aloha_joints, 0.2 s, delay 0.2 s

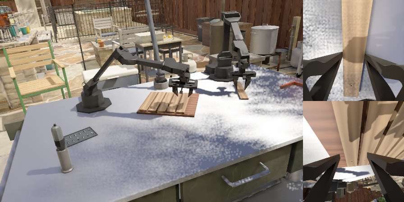R joints 49 47 53 29 89 82, 332 -5 68, -45 23 -86, -56 -83 7, 54. L joints 16 1 131 0 49 -14, 332 391 21, -2 1 -100, -50 -86 0, 41. Camera 1384 -551 574, -86 29 -41, 35 93 -8
[0.286, 0.018, 2.290, -0.003, 0.853, -0.240, 0.62, 0.857, 0.812, 0.918, 0.509, 1.555, 1.424, 0.82]

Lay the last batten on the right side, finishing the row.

[0.397, 0.008, 2.163, 0.003, 0.969, -0.172, 0.56, 0.798, 0.582, 1.196, 0.411, 1.516, 1.132, 0.82]
